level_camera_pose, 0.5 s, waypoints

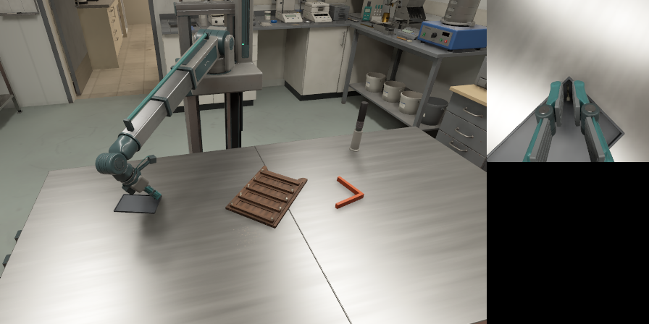R -324 747 925, 39 84 38, 70 0 -71, 11. Base. Camera 773, 0 55 84, 100 0 0
R419687481539584538570500429011 B500500500

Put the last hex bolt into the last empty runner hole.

R419688481539583539570500429006
